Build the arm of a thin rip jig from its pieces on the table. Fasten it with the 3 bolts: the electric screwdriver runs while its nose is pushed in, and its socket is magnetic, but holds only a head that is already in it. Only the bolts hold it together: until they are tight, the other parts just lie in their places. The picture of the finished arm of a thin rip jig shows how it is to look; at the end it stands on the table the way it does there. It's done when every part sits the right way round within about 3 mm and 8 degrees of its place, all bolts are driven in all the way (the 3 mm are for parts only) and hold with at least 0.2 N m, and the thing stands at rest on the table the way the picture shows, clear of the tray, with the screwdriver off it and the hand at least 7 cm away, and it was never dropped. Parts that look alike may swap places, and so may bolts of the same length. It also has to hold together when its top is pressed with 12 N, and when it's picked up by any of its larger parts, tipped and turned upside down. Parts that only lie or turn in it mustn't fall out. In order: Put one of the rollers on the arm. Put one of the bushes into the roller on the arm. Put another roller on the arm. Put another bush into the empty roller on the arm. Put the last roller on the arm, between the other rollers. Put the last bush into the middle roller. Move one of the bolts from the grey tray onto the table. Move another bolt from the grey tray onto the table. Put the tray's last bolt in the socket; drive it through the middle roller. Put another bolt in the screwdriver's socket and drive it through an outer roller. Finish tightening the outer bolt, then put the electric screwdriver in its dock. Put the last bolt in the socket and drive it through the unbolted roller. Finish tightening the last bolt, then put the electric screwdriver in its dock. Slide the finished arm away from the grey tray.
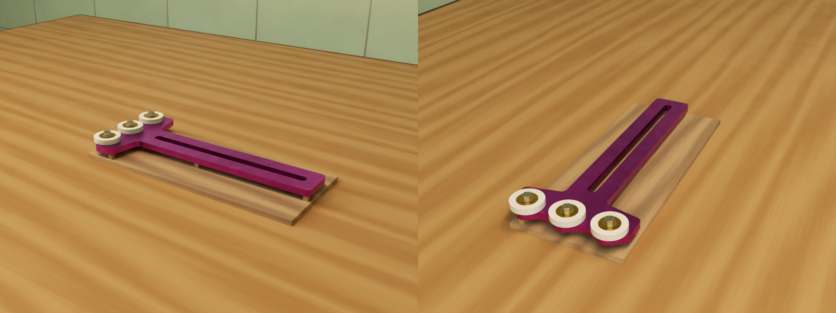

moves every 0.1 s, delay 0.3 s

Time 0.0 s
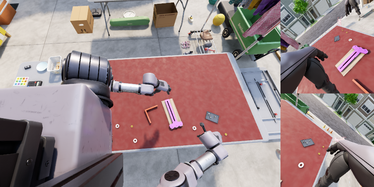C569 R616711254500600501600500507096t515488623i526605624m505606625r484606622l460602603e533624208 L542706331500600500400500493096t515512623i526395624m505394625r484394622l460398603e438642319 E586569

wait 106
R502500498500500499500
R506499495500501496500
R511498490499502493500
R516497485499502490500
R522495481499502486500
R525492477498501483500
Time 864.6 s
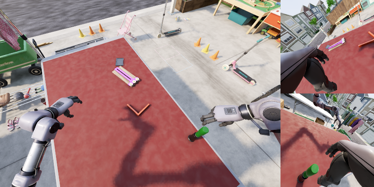C558 R592646294495600500402496519072t515503624i524590626m505590625r489540566l473538559e630613215 L403661320500598520470519407071t515496624i525409625m505410625r485409622l463411609e392639209 E500558

R499503514504518502500 L473535508494495500500t500506500i500499500m500501500l500502501
R499503515504518502500 L475534508494495500500
R499503515505518501500 L477531507495496500500t499511500l500501500
R498503514505519501500 L479528506495497500500
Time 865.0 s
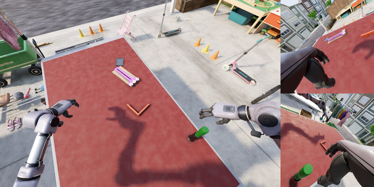C558 R591648300494600506410492544072t515503624i524590626m505590625r489540566l473538559e632611211 L392676323500599511476511404053t516483624i524416626m505413625r485411622l463411609e394639214 E500558

R498504514504519502500 L481524505496497500500
R498504514504518502500 L485519505497498500500l499497499
R498503513504518501500 L490513503498498501500
R498503513504518501500 L493509502
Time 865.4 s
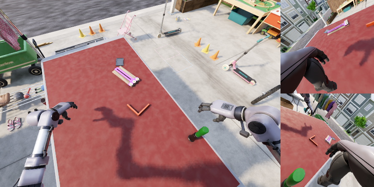C558 R591649307494599514426486566072t515503624i524590626m505590625r489540566l473538559e631613208 L382689326500600503481503402068t515495625i524412625m505412625r485411622l464415610e398640222 E500558

R498503513504517501500 L496505501
R498503512504514501500 L498502501499500500500
R499503509503512501500
R500503507502510500500
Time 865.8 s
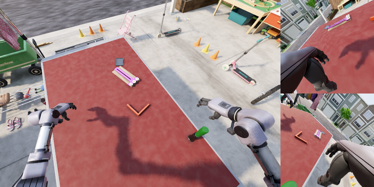C558 R590650313496598520447481583072t515503624i524590626m505590625r489540566l473538559e623625207 L378695327500600501483501401068t515495625i524412625m505412625r485411622l464414610e399639227 E500558

R500502505501507500500
R499501504501505500500
R500500503
hold
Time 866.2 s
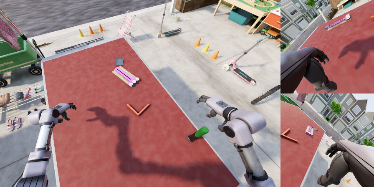C558 R590651317499597525462477590072t515503624i524590626m505590625r489540566l473538559e612636208 L377695327500600500483500401068t515495625i524412625m505412625r485411622l464414610e400639228 E500558

hold
hold
hold
hold
hold
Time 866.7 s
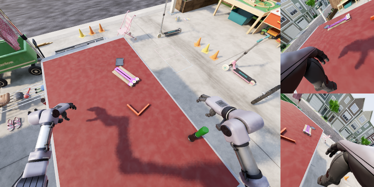C558 R590651318500597525465476591072t515503624i524590626m505590625r489540566l473538559e609638209 L377695327500600500483500401068t515495625i524412625m505412625r485411622l464414610e400639228 E500558

hold
B501501498
B507504492
B516510482
B526516471
B534521462
B542525453
L500499501 B548528446
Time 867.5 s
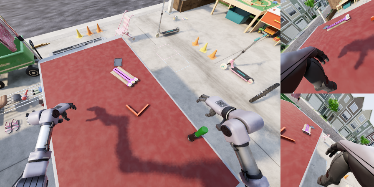C558 R587648321500597525466476591072t515503624i524590626m505590625r489540566l473538559e605635212 L375692332500600500482500402068t515495625i524412625m505412625r485411622l464414610e395636233 E500558

B552531441
B555532438
B557533436
B557532436
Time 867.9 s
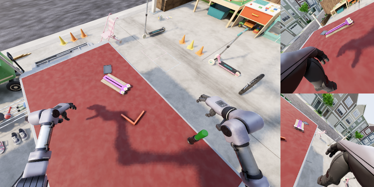C558 R592650323500597525467476591072t515503624i524590626m505590625r489540566l473538559e609636214 L380693336500600500482500402068t515495625i524412625m505412625r485411622l464414610e400637237 E500558

B554531439
B551529443
B544526451
R501501498 B538523456
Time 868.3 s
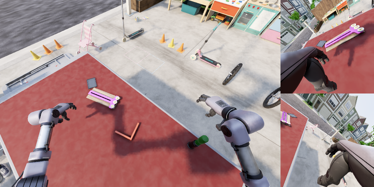C558 R591645322500597526467476591072t515503624i524590626m505590625r489540566l473538559e608632212 L379688336500600500481500402068t515495625i524412625m505412625r485411622l464414610e399632236 E500558

B529518466
B521513476
B512508486
hold
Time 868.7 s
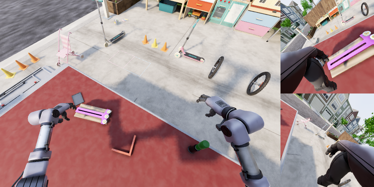C558 R591650320500597526467476591072t515503624i524590626m505590625r489540566l473538559e609636210 L378693332500600500482500402068t515495625i524412625m505412625r485411622l464414610e399637233 E500558

hold
hold
hold
hold
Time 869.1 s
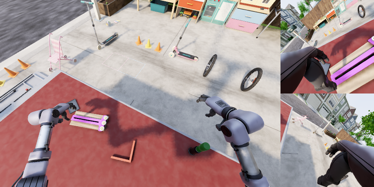C558 R592650322500597526465476590072t515503624i524590626m505590625r489540566l473538559e611637212 L379693330500600500483500401068t515495625i524412625m505412625r485411622l464414610e402637231 E500558

hold
hold
hold
hold
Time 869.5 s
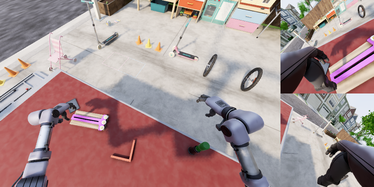C558 R592650322500597525465476591072t515503624i524590626m505590625r489540566l473538559e611637212 L379693330500600500483500401068t515495625i524412625m505412625r485411622l464414610e401637231 E500558

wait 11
L500501500
L500505500
L501510500
L502517499
L502522499
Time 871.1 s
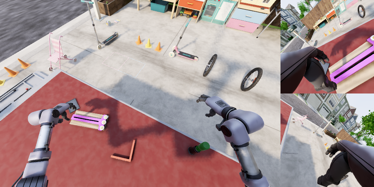C558 R592650322500597525465476591072t515503624i524590626m505590625r489540566l473538559e611637212 L379694330500600500483500401068t515495625i524412625m505412625r485411622l464414610e402637231 E500558

L502523499
L501521500
L501517500
L500511500
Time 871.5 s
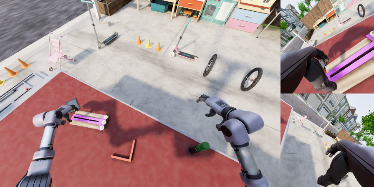C558 R592650322500597525465476591072t515503624i524590626m505590625r489540566l473538559e611637212 L380701330500600500483500401068t515495625i524412625m505412625r485411622l464414610e404638233 E500558

L500507499
L500505500
hold
hold
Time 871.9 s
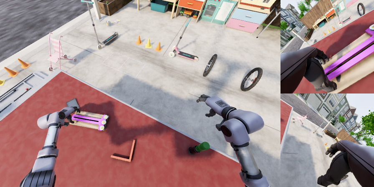C558 R592650322500597525465476591072t515503624i524590626m505590625r489540566l473538559e611637212 L380708330500600500484500401068t515495625i524412625m505412625r485411622l464414610e407639235 E500558

hold
hold
hold
hold
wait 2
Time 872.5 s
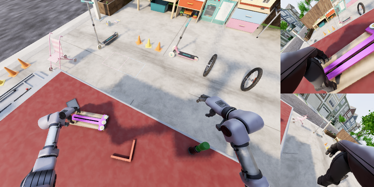C558 R592650322500597525465476591072t515503624i524590626m505590625r489540566l473538559e611637212 L380709330500600500484500401068t515495625i524412625m505412625r485411622l464414610e407639236 E500558

hold
L500501499
L500503499
L500504500
L500504500
L500504500
L500504500
L500504501
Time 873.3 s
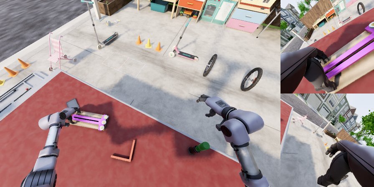C558 R592650322500597525465476591072t515503624i524590626m505590625r489540566l473538559e611637212 L380710329500600500484500401068t515495625i524412625m505412625r485411622l464414610e407639236 E500558

L500500500
hold
hold
hold
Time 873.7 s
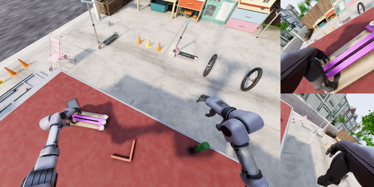C558 R592650322500597525465476591072t515503624i524590626m505590625r489540566l473538559e611637212 L380711330500600500483500401068t515495625i524412625m505413625r485411622l464414610e408638237 E500558

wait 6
Lt500498500i500503500m500502500r500502500l500500499
Lt500495500i499506500m500506500r500505500l501503499
L500499500501499500500t500491500i499509500m500509500r501508500l501506499
Lt500489500i499510500m500511500r501510500l501507499
L500500500t500491500i500505500m500505500r500505500l500502499
Lt500497500i500504500m500505500r500505500l501503500
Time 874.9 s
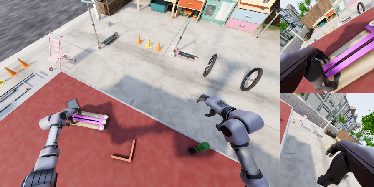C558 R592650322500597525465476591072t515503624i524590626m505590625r489540566l473538559e611637212 L380711329500600500483500401064t515493625i524415625m505414625r486413622l464416611e408639237 E500558

L500500500t500497500r500503500
L500500498500499500500t500496500i500504500
L500500495500498500500t501486498i499508499m500504499
L499501491500495500500t500500499i500501500m500501500r500504500l500502500
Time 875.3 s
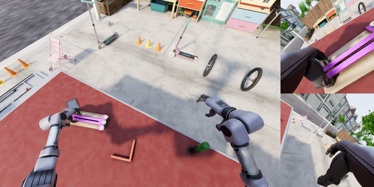C558 R592650322500597525465476591072t515503624i524590626m505590625r489540566l473538559e611637212 L380711330500600501484501401044t515483625i523423625m505423625r486422622l465422609e408639236 E500558

L499501488500493500500t500503500i500499500r500501500l500501500
L499501483500491500500i500498500
L499501481500489500500r500500499
L500502478499488500500
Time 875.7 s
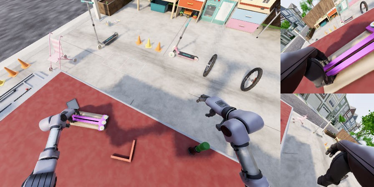C558 R592650322500597525465476591072t515503624i524590626m505590625r489540566l473538559e611637212 L380711328500600501488501401035t515476624i523427625m505426625r487424622l466424609e407640233 E500558

L502502477499487499500
L503501477500486499500
L503501478500487500500
L504500479500488500500
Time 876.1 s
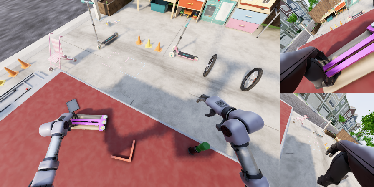C558 R592650322500597525465476591072t515503624i524590626m505590625r489540566l473538559e611637212 L380711320499600501504501400042t515481624i523424625m505424626r487424622l466425609e407643222 E500558

L505501481500489500500
L504501485500491500500
L504501488500493500500
L503502492500495500500
